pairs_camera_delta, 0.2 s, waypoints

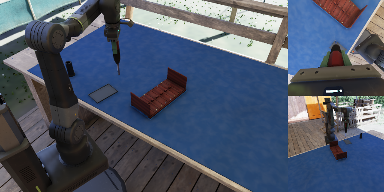R -143 -237 1217, 2 72 69, -7 69 -72, 34. Base. Camera 958, -2 -73 -68

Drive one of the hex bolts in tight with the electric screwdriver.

position x=+36 y=+14 z=-14 rotation rx=-0.3 ry=+7.2 rz=+6.2 grip=-34 | base forward=+0 left=+0 turn_left=+0.0
